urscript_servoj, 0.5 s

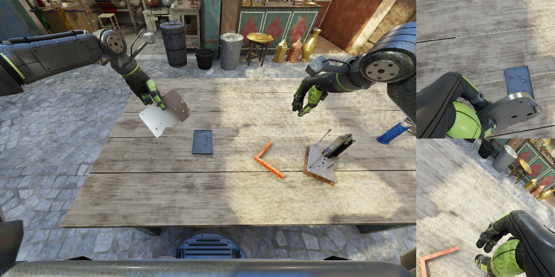R joints 73 63 -45 121 68 -96 47, 454 -279 279, 0 0 -100, 100 0 0, 8, tips 15 35 124, 24 58 125, 6 59 125, -10 41 66, -21 39 59. L joints 111 40 -112 78 120 -72 59, 533 163 229, -46 -52 -72, -77 -17 62, 2, tips 15 -30 123, 23 -46 124, 6 -49 123, -10 -43 56, -22 -42 51. Torso joints 363. Base. Head 0 50. Camera 100 0 567, 64 0 -77, 0 -100 0
servoj([1.2696, 1.1020, -0.7789, 2.1141, 1.1944, -1.6796, 0.8237]) # right
rq_move(233) # right
set_thumb([0.015, 0.035, 0.124]) # right
set_index([0.024, 0.058, 0.125]) # right
set_middle([0.006, 0.059, 0.125]) # right
set_ring([-0.010, 0.041, 0.066]) # right
set_little([-0.021, 0.039, 0.059]) # right
servoj([1.9357, 0.6945, -1.9494, 1.3573, 2.0918, -1.2485, 1.0317]) # left
rq_move(250) # left
set_thumb([0.015, -0.030, 0.123]) # left
set_index([0.023, -0.046, 0.124]) # left
set_middle([0.006, -0.049, 0.123]) # left
set_ring([-0.010, -0.043, 0.056]) # left
set_little([-0.022, -0.042, 0.051]) # left
set_torso([0.363])
set_base([0.000, 0.000, 0.0000])
set_head([0.0008, 0.8719])

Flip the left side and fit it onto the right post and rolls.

servoj([1.2680, 1.1029, -0.7779, 2.1151, 1.1950, -1.6783, 0.8238]) # right
set_index([0.024, 0.058, 0.126]) # right
set_middle([0.007, 0.058, 0.126]) # right
set_ring([-0.010, 0.041, 0.065]) # right
servoj([1.8764, 0.6617, -1.9092, 1.2485, 2.2982, -1.4135, 1.1920]) # left
rq_move(255) # left
set_thumb([0.021, -0.060, 0.110]) # left
set_index([0.017, -0.029, 0.115]) # left
set_middle([0.004, -0.036, 0.115]) # left
set_little([-0.021, -0.041, 0.051]) # left
set_base([0.000, 0.000, -0.0001])
